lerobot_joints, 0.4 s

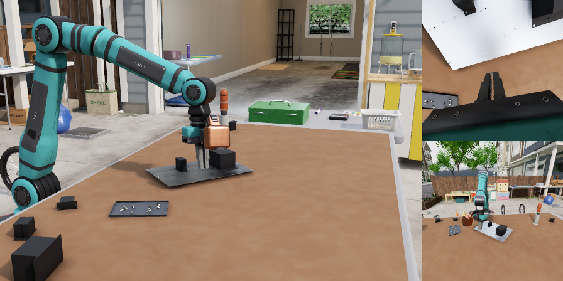R joints 8 11 101 -4 64 42, 753 -116 66, 7 -7 -100, 76 65 0, 6. Camera 1116 -1372 475, -25 94 -25, 97 26 0
{"j1.pos": 8.4, "j2.pos": 10.9, "j3.pos": 101.1, "j4.pos": -4.0, "j5.pos": 63.7, "j6.pos": 42.3, "grip.pos": 5}

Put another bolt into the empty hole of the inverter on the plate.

{"j1.pos": 5.9, "j2.pos": 18.8, "j3.pos": 91.0, "j4.pos": 8.9, "j5.pos": 80.2, "j6.pos": 38.6, "grip.pos": 0}
